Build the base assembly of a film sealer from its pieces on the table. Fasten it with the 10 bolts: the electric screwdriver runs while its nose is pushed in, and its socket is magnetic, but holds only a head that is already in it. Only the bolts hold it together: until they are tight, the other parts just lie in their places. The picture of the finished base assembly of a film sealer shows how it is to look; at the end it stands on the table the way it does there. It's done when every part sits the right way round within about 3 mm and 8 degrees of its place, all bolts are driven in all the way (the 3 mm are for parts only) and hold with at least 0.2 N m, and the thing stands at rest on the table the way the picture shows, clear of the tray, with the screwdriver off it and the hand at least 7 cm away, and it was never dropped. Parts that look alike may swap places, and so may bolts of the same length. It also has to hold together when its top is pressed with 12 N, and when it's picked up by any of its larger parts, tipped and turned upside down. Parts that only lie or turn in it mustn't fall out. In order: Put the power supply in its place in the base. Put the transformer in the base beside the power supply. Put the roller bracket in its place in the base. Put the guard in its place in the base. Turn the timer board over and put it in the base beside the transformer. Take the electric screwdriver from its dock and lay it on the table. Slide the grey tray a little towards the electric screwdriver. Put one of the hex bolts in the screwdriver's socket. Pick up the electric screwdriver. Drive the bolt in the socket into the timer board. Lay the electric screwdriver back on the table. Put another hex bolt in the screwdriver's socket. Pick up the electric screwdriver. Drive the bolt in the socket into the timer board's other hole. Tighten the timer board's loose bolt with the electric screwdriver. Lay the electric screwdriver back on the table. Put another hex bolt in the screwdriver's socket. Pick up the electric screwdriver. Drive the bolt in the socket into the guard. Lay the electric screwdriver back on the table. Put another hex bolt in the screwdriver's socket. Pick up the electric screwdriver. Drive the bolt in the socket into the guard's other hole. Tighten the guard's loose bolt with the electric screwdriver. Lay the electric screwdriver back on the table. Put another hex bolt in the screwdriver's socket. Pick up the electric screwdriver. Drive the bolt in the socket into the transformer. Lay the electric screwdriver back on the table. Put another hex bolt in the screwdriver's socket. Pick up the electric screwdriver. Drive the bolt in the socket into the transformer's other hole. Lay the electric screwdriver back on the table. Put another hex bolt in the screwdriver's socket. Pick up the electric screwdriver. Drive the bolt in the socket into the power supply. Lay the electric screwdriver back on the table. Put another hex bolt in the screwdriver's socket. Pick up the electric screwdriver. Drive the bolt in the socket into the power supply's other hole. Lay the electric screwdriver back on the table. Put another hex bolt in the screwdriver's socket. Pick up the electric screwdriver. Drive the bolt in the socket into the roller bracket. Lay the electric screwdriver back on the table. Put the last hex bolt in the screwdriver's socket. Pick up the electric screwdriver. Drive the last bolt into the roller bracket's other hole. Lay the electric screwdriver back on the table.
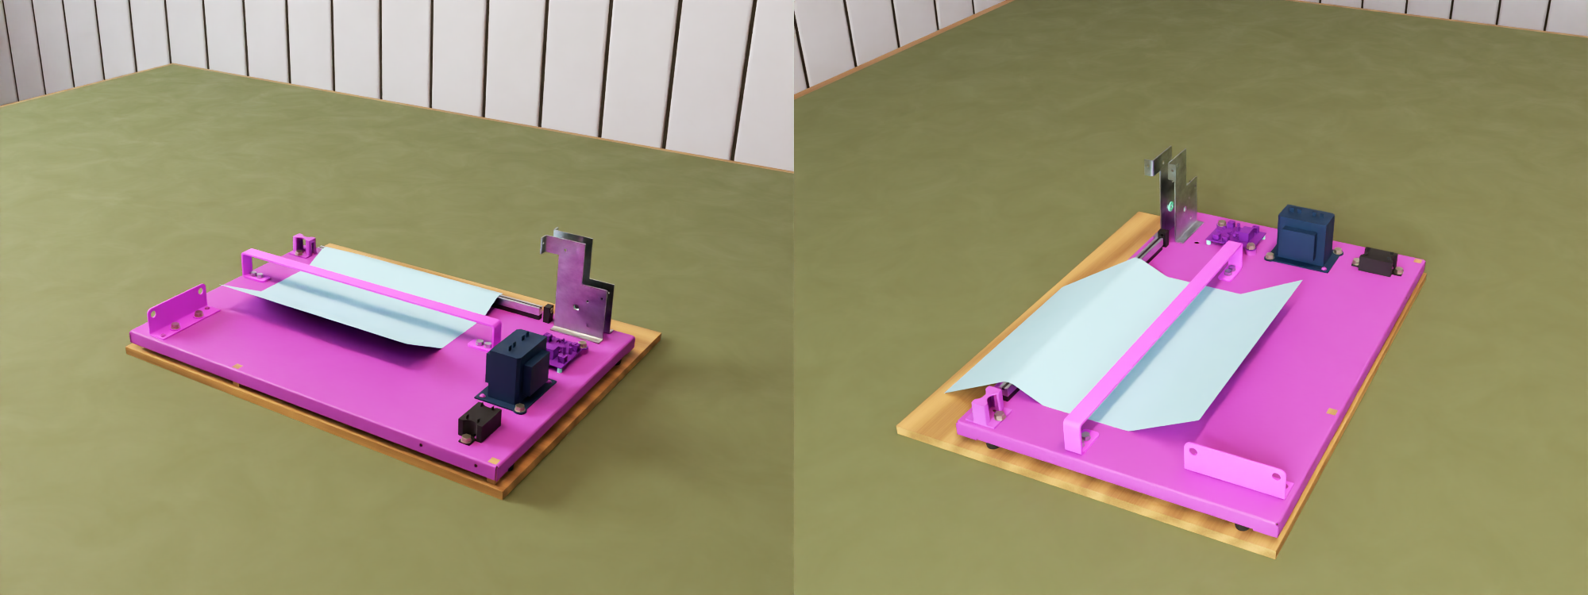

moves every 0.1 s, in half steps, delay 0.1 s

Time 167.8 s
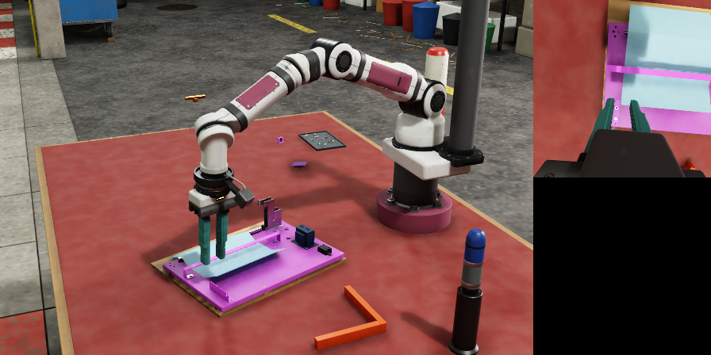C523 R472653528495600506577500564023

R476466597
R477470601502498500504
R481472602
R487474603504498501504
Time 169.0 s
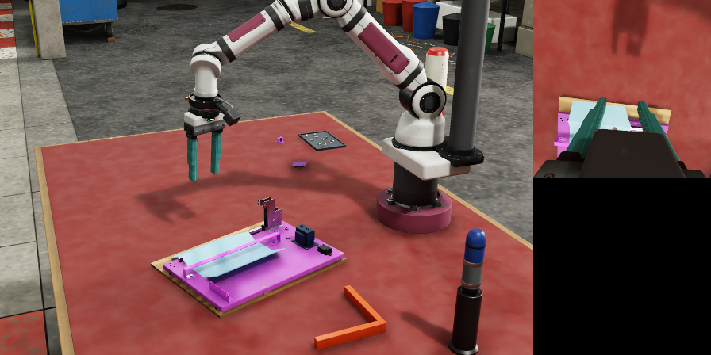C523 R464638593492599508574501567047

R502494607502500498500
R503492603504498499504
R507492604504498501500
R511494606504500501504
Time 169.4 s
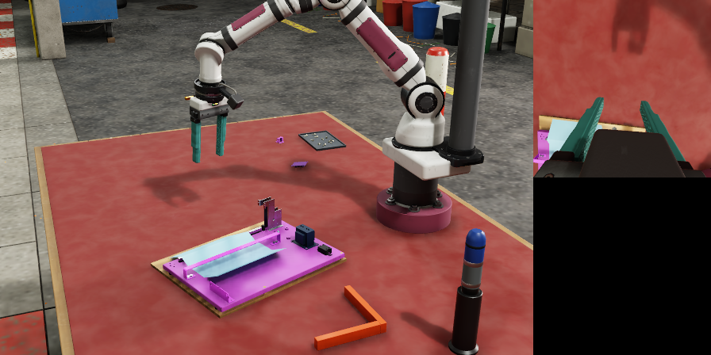C523 R465637615492599508574500567055

R510498608502500500500
R513502605502498500500
R517504604
R519506604504500501500
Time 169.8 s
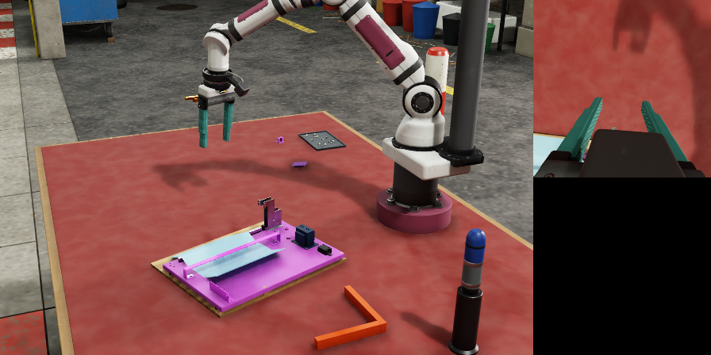C523 R468636637491599509573501568059

R521508604
R525512605504498501500
R526514603
R524516601
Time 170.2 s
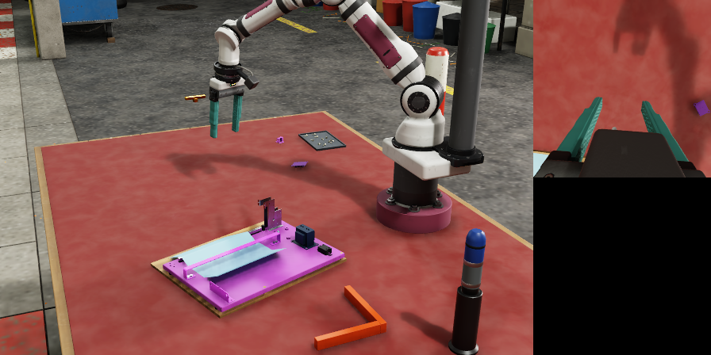C523 R473638659491599510573500569059

R526516599
R531514598502498500500
R534514601504498501500
R534518603
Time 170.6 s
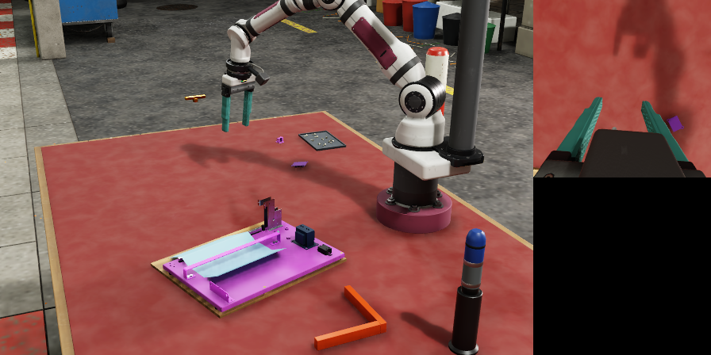C523 R480642683490599510572500569059

R536522603
R538524604502498500500
R541524598504498503500
R547524591
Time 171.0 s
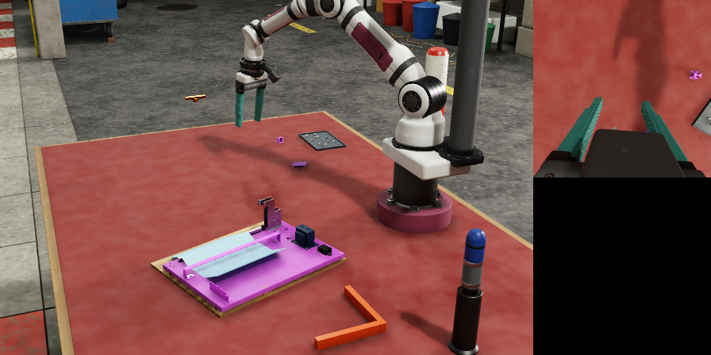C523 R487646701490599510571500570059

R549526588
R545530587
R544536585502498500500
R543538580
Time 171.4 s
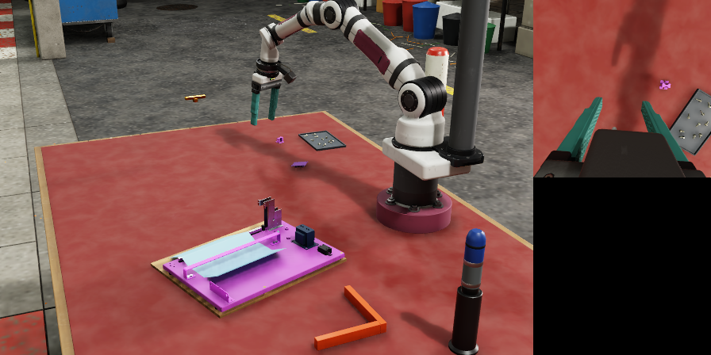C523 R496651720489599511571500570059

R539538569504498501500
R533534556
R526528540
R519520526
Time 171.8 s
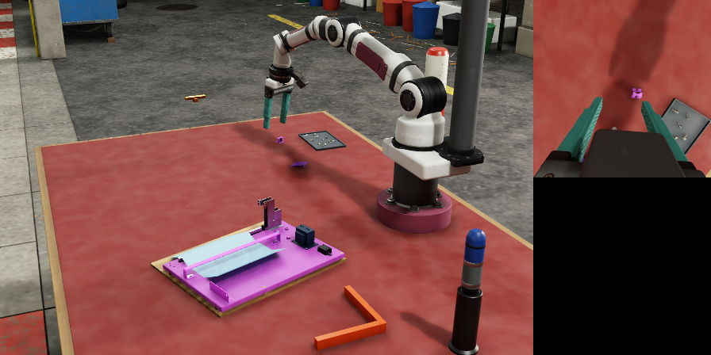C523 R504659733488599512570500571059

R513512515
hold
hold
hold
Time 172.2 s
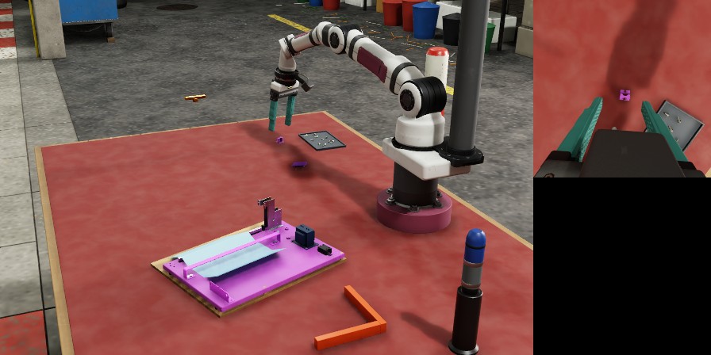C523 R507661735488599513570499571059

hold
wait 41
R500504502
R500510502
R499518504
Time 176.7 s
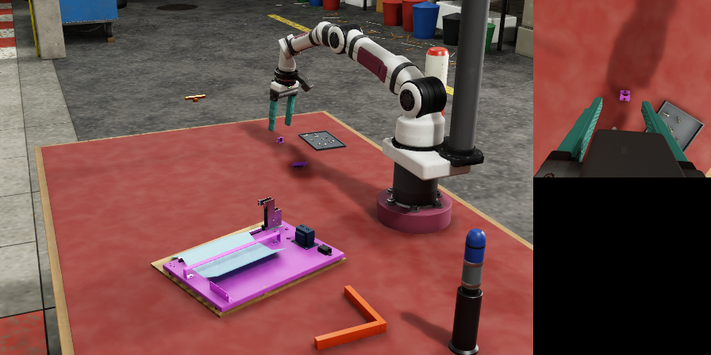C523 R507661736488599513570499571059

R499524506
R501528506
R501530506500500500488
R501528504
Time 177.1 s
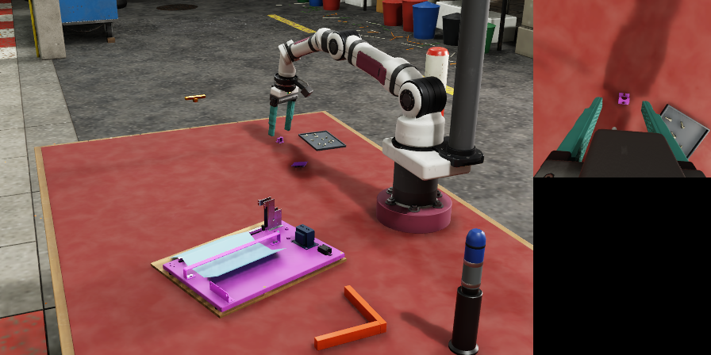C523 R507667737489599512570499571059

R499522504502500502476
R500518502
R500514500500500500495
R502510500
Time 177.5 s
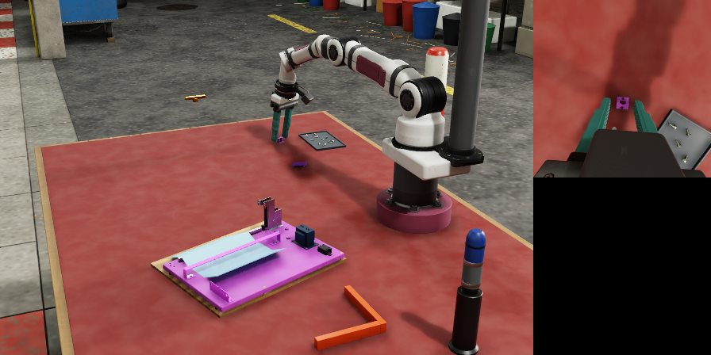C523 R507672737488598513570500571033

hold
R500502500
R500500500500500500467
hold
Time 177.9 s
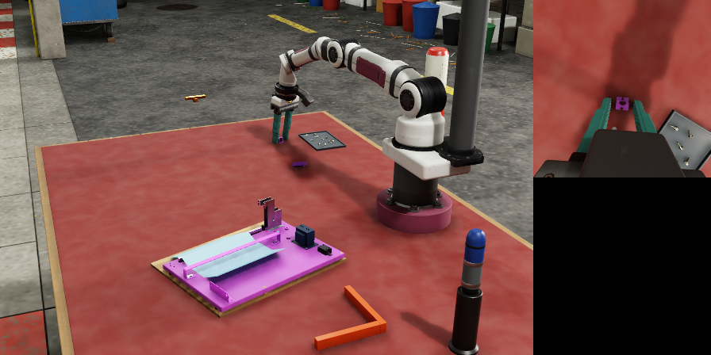C523 R507672737488599512570499571027

R500500500
hold
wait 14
R500496500
R500488498
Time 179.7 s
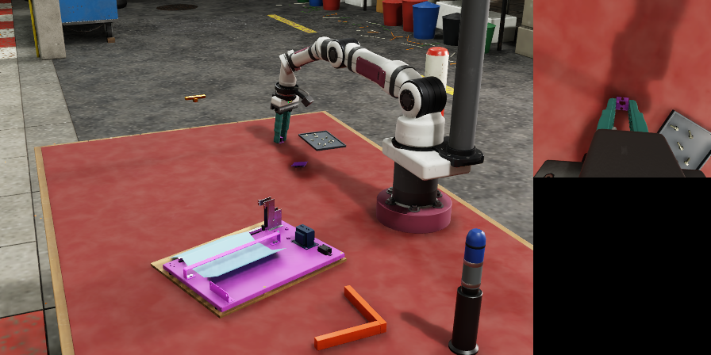C523 R507672737488599512570499571018

R503482495500496500500
R507476487500492500500
R515474477500486500500
R522474464500478500500
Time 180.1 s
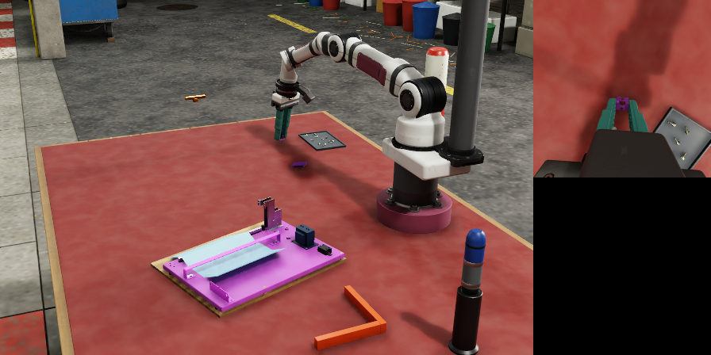C523 R508668735487598513567499574018

R529480447498470500500
R536486434496464497500
R540494426496458497500
R542500423498456498500
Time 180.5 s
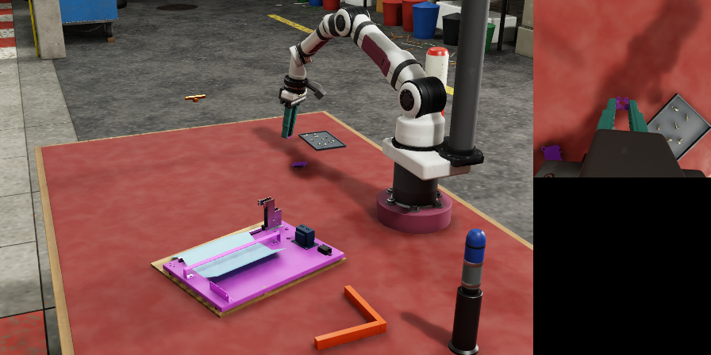C523 R514664724485598510549499587018

R538508426498460500500
R532514435496466499500
R527518448496472497500
R520520463498480498500
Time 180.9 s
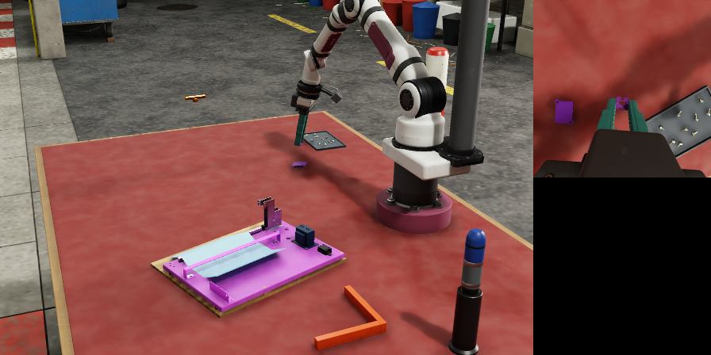C523 R522666710483598505523499597018

R510520480498490500500
R504520491498496500500
R502518498
R500514500
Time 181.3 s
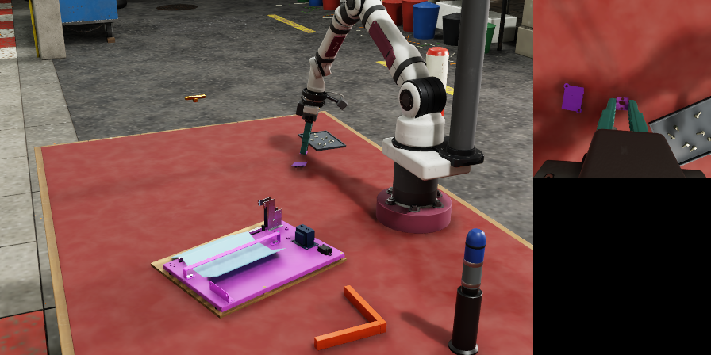C523 R524671706483599503516500599018

R500508502
R500504502
hold
hold
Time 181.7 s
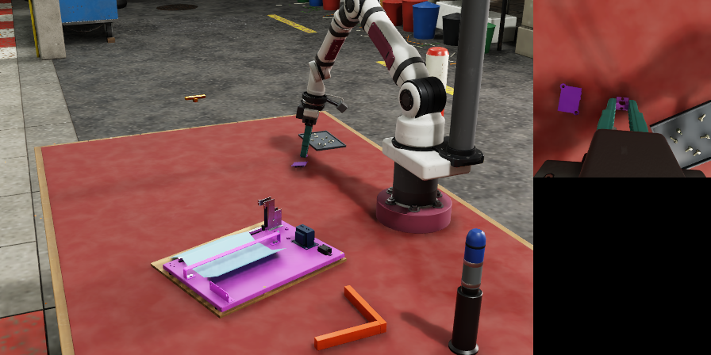C523 R524672706484599503516499599018

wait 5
R500500500500500500514
R500500500500500500508
hold
hold
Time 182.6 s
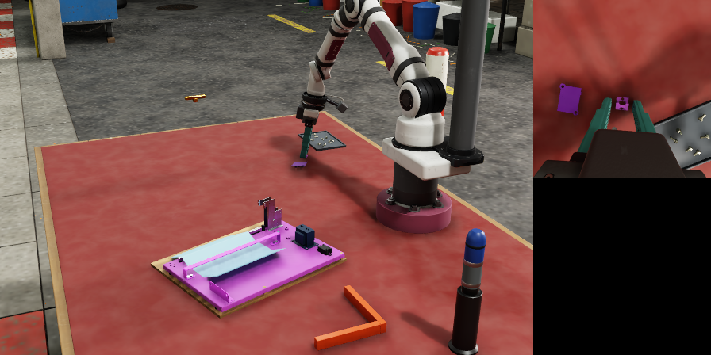C523 R524672706484599503516499599032

hold
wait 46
R500496500
R500490500500500500513
R500484500502506500500
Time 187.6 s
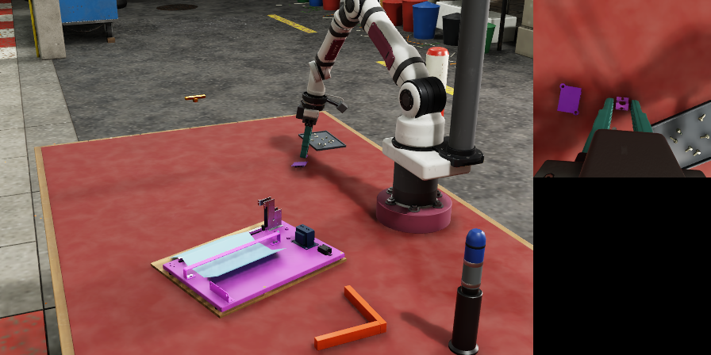C523 R524671706483599503516499599026

R502480500502512502527
R502476502503522505500
R500474500503530505519
R498476500505542507500
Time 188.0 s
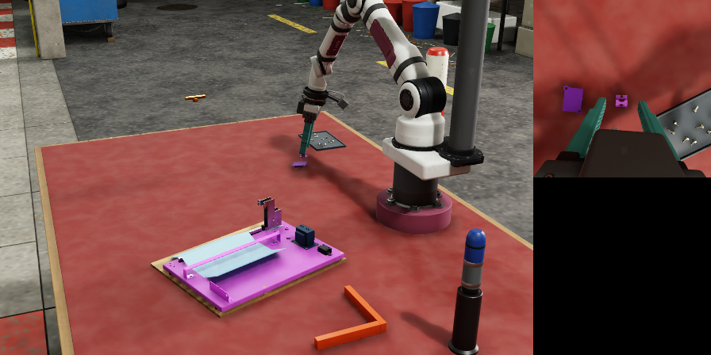C523 R524667706482598507528498596059

R500480500506550509500
R500482500506554509500
R500484500506554509500
R500484500505550507500
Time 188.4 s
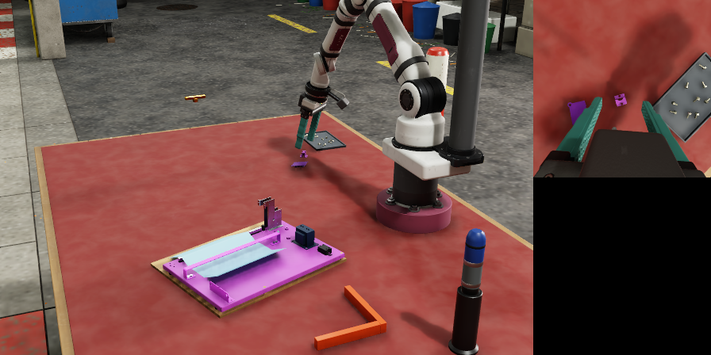C523 R524662706480596520565497576060

R500486500505544507500
R500488500505536507500
R500492500503528505500
R500494500502520502500
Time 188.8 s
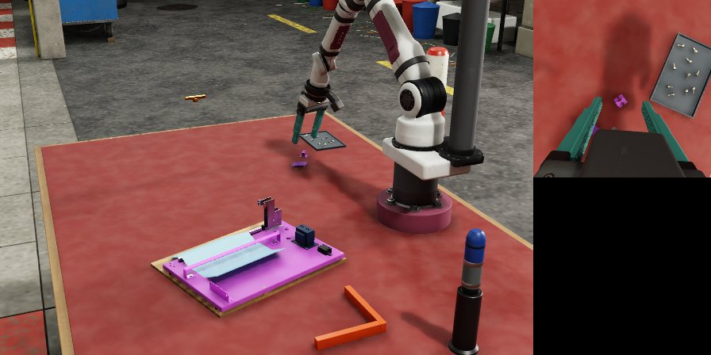C523 R524660706482594528582499557060

R500496500502512502500
hold
R500500498500502500500
hold
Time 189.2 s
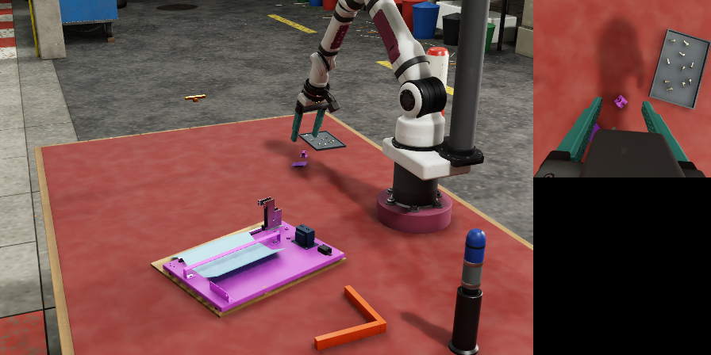C523 R524659706483594530586499551060

hold
hold
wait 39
R500500500500498500500
R500500500500494498500
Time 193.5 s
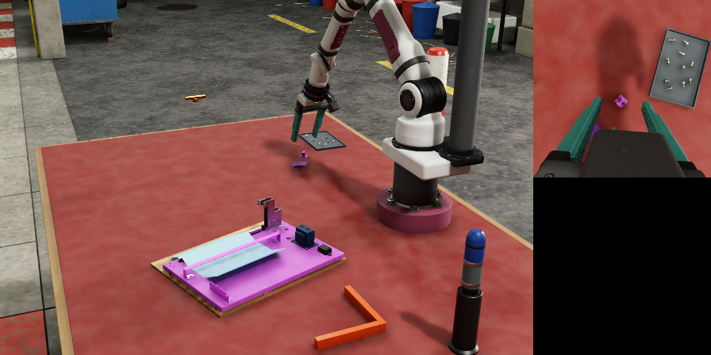C523 R524659706483594530586499551060

R500502502501488496500
R500502500501478494500
R500504498499466494500
R498504500500456490500
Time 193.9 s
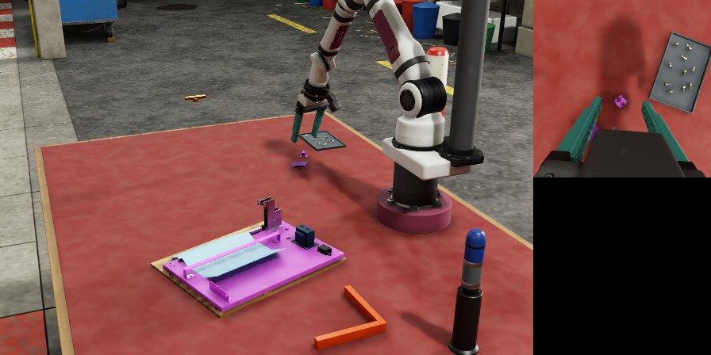C523 R524660706483594528579496561060

R498504502502448488503
R498504500503442486500
R500504498503438486496
R502504498503436486500
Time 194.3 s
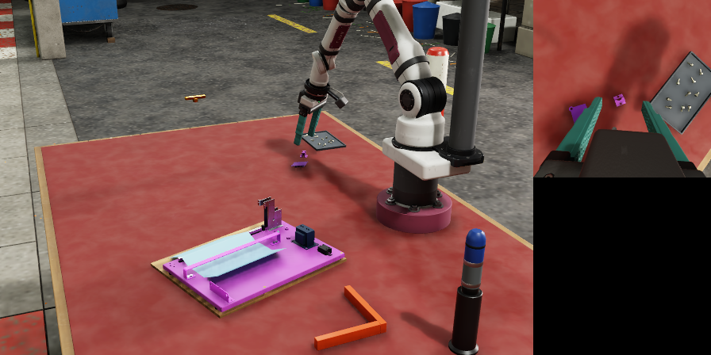C523 R524661706481596522549489587063

R502504500503438486491
R500504500503438486500
R498502500503438486500
R498504500503438484500
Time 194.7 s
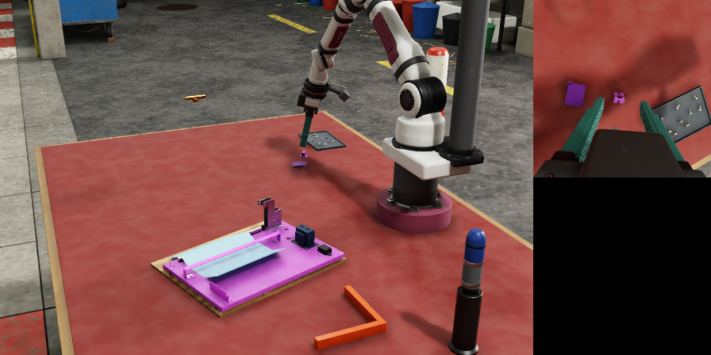C523 R524662706483597515498484599054

R500504500503438484495
R502504500503438486500
R502504500503438486500
R500504500503438486500
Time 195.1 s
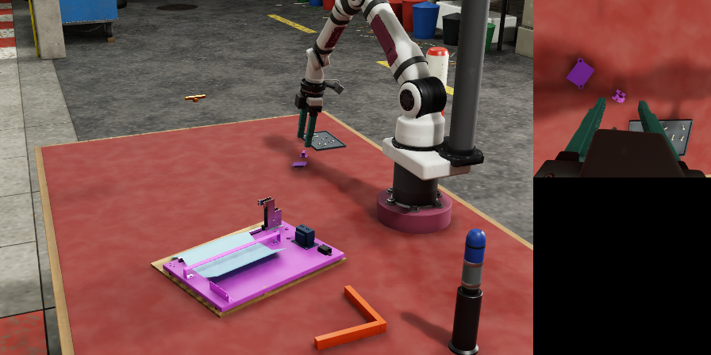C523 R524662706487599511458485589049

R498504500503438486495
R500504500503438486500
R500504500503440486500
R500504502503440486500
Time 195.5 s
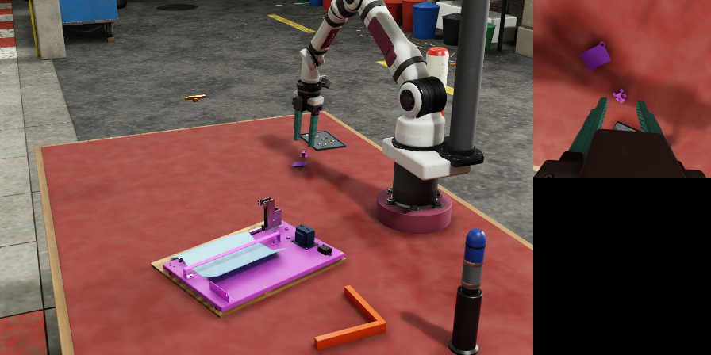C523 R524663706493599508421490561044

R500504502503444486500
R500504500502454488500
R500504500502464492500
R500502500501474494500
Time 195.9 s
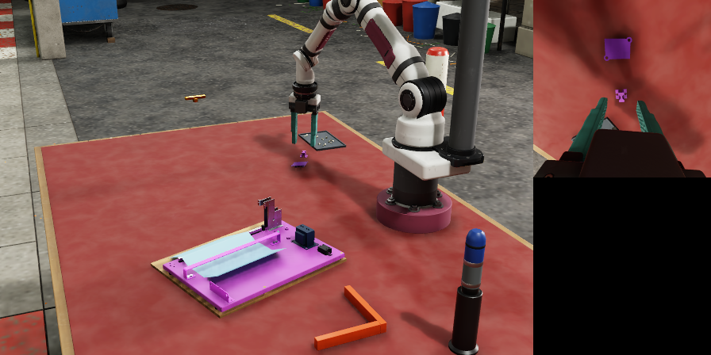C523 R524664706500600509404497527044

R500500500501484496500
hold
hold
R500500500500500500500
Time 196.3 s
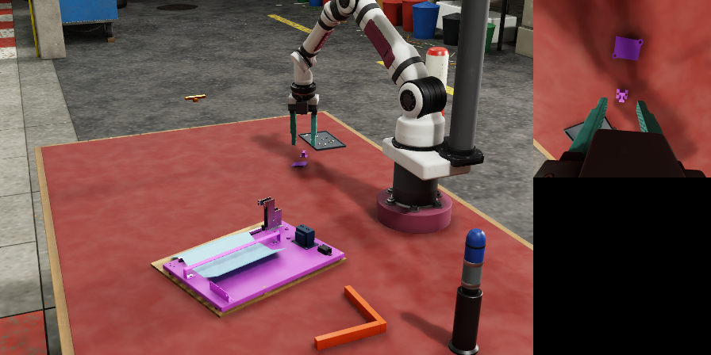C523 R524664706501600509401499517044

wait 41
R500502500
R500506500
R500510500
R502516502
R500520502
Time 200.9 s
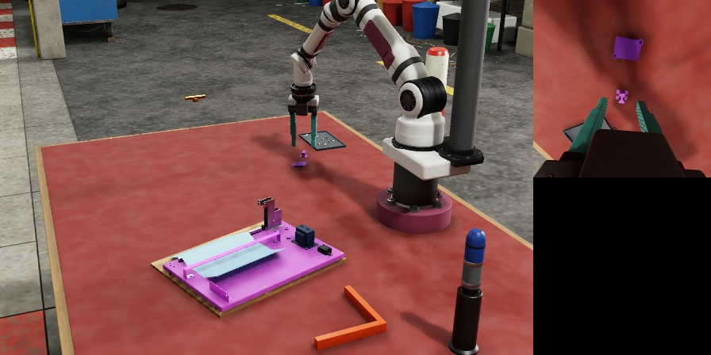C523 R524666707501600509401499517044

R498524500500502500500
R498522500500502500486
R500518500
R500512500500500500484
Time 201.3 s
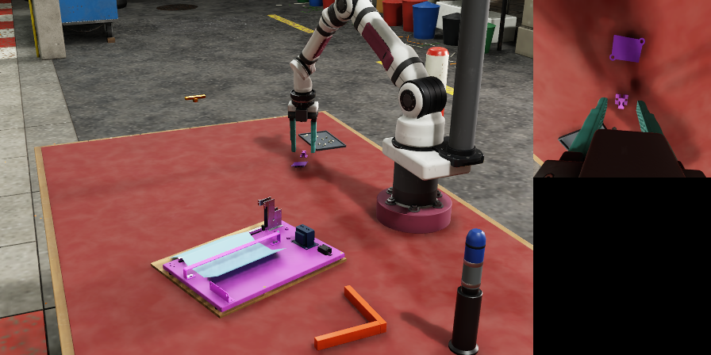C523 R524671707501600509402500518035

R500508500
R502506502
hold
R500500500
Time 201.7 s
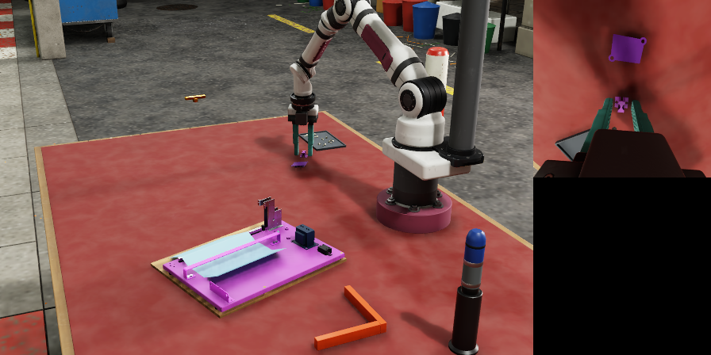C523 R524672707501600509402500518028

R500500500500500500472
R500500500
hold
hold
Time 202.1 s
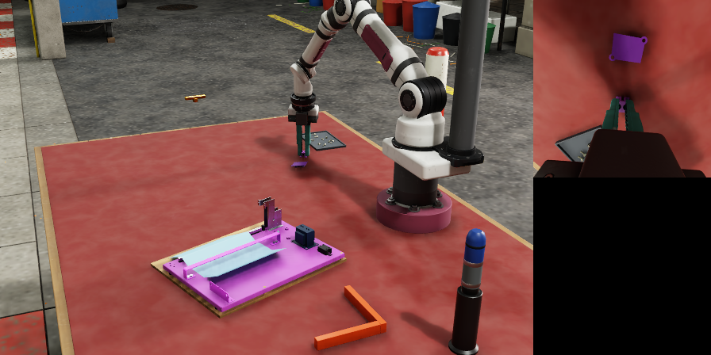C523 R524672707501600509402500518009

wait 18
R500494500
R500488498
R497484495500504502500
R490480490500510502500
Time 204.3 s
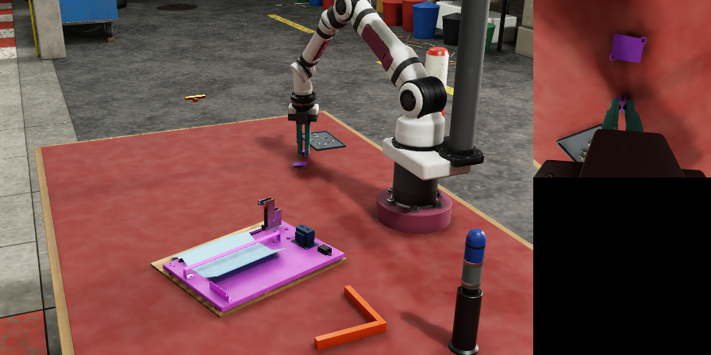C523 R524671707501600509402499518009

R478478477500522502500
R466478466500532502500
R452484453501542504500
R442492443500550508500
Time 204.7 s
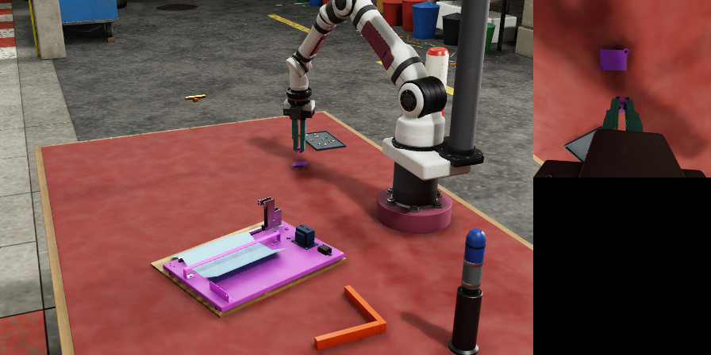C523 R518666701501600509407497536009

R438496434498556508500
R439498430498560508500
R440496426498562508500
R438494426496562509500
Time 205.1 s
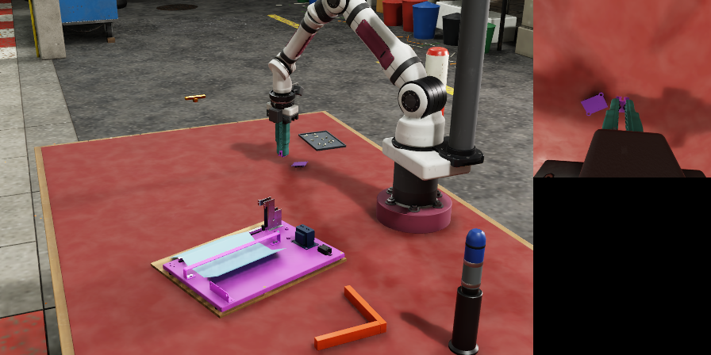C523 R505665687499599510430492571009

R440492422496560509500
R446492417496560509500
R448494416496562507500
R446498415494562507500
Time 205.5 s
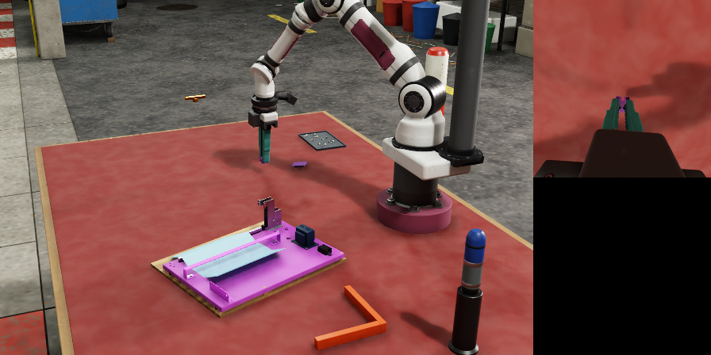C523 R492663668497600509474491596009

R446498415494560509500
R446496413494560509500
R447494409494562507500
R450492406493562507500
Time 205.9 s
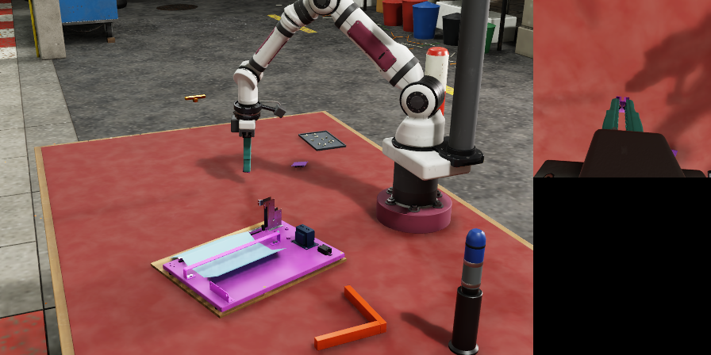C523 R482663652496600508513493599009

R454492407493562507500
R455494409493560507500
R456498407493560507500
R457498403493560507500
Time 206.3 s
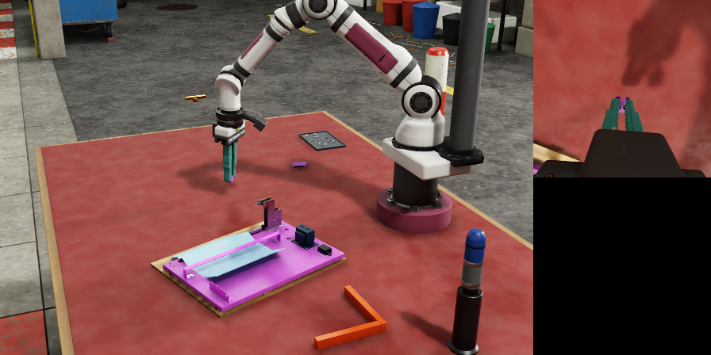C523 R472661632495600506555498584009

R459498400491562506500
R461498400491562504500
R464494399491560504500
R466494397491560504500
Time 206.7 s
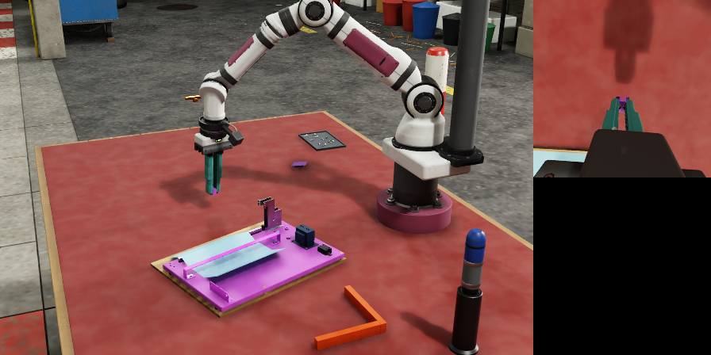C523 R464661611494600504586503551009

R470494398491560504500
R472496400489560502500
R472496400489562502500
R472496396489562502500
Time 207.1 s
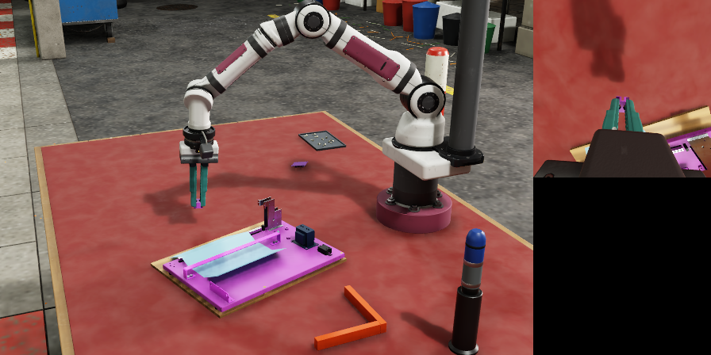C523 R458659590494600501599506509009

R477496393491560502500
R481496394491560502500
R485496393490560500500
R489498394490560500500
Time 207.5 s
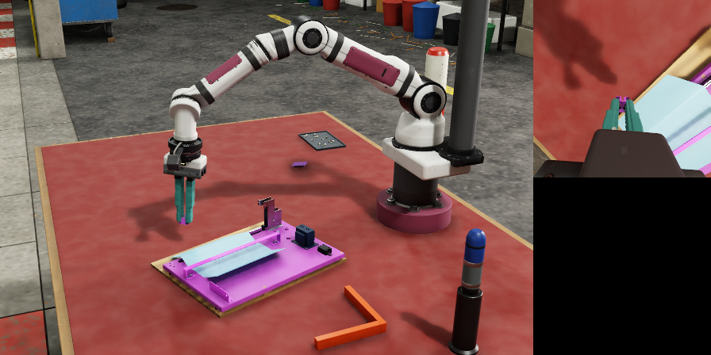C523 R453658567493600498593506465009

R489502404490556500500
R491506416490550498500
R493512433492540498500
R496516450494530499500
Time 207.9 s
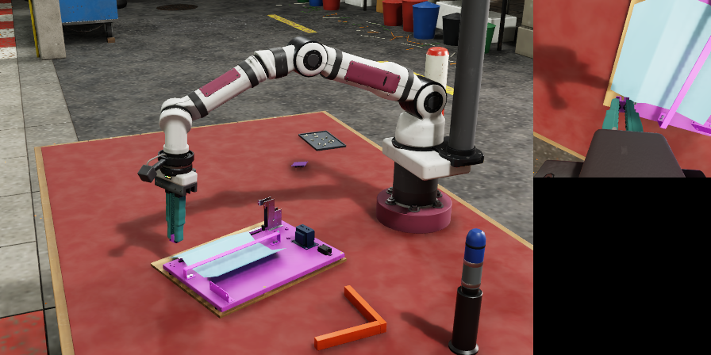C523 R451659548494600495573501431009

R496518469496518501500
R497518483498508502500
R497516493
R498510498500502500500
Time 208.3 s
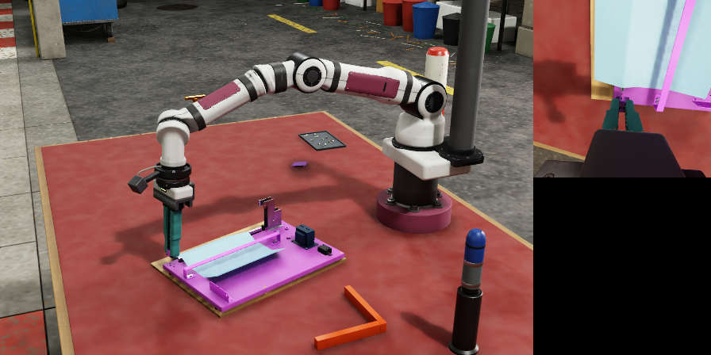C523 R451663542493600494564500423009

R498506500
hold
hold
hold
